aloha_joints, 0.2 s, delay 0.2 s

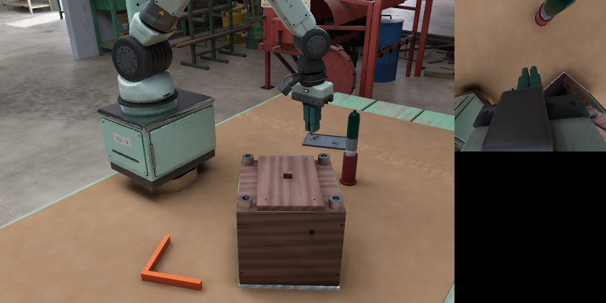R joints -9 35 27 116 -22 31 -35, 373 204 192, 1 8 -100, 100 -10 0, 6. Camera 890 -694 634, -61 66 -45, 75 66 -4
[-0.156, 0.609, 0.465, 2.027, -0.379, 0.537, -0.605, 0.07]

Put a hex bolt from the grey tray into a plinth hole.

[-0.144, 0.575, 0.409, 1.922, -0.582, 0.835, -0.857, 0.00]
